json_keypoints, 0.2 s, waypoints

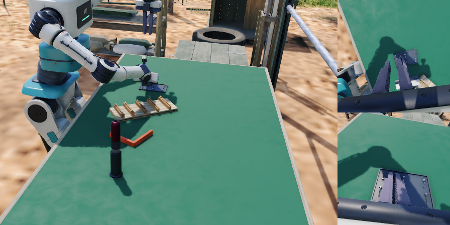R 428 187 780, -1 81 -58, 100 1 0, 6. L 399 261 1046, 0 0 -100, 100 -10 0, 18. Base. Camera 729 -1654 1598, -9 88 -47, 99 13 6
{"right": {"points": [429.5, 89.8, 849.9, 415.3, 187.0, 779.7, 441.3, 187.3, 779.8]}, "left": {"points": [399.5, 261.1, 1166.3, 418.2, 259.0, 1046.2, 380.4, 262.6, 1046.3]}, "base": [0.0, 0.0, 0.000]}

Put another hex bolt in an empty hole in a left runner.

{"right": {"points": [429.9, 87.2, 869.1, 418.3, 184.0, 798.4, 438.3, 184.4, 798.4]}, "left": {"points": [399.8, 260.8, 1165.8, 418.3, 258.0, 1045.8, 380.5, 262.2, 1045.9]}, "base": [0.1, 0.0, -0.001]}
